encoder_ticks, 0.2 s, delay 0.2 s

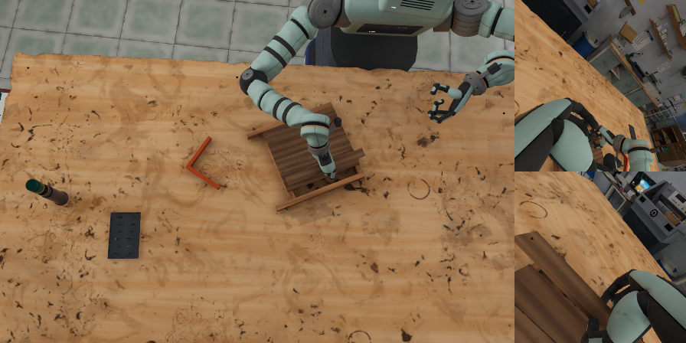R joints 77 59 -28 101 102 -104 58, 622 -192 94, -11 3 -99, 91 41 -9, 12, tips 14 22 91, 15 55 91, 6 38 53. L joints 127 88 -71 126 104 -33 150, 506 38 359, 0 -100 0, -87 0 50, 25, tips 13 -13 91, 13 -65 92, 5 -36 62. Torso joints 80. Base. Camera 1000 -395 1466, -25 -1 -97, -5 100 1
2922,2725,1728,3200,3213,863,2713,12,14,22,91,15,55,91,6,38,53,3492,3047,1240,3483,3236,1669,3757,25,13,-13,91,13,-65,92,5,-36,62,80,0,0,2048

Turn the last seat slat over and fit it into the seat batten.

2939,2653,1683,3099,3160,875,2683,0,15,32,87,17,43,85,6,37,53,3493,3048,1240,3484,3236,1668,3759,25,13,-13,91,13,-65,92,5,-37,62,80,0,0,2048
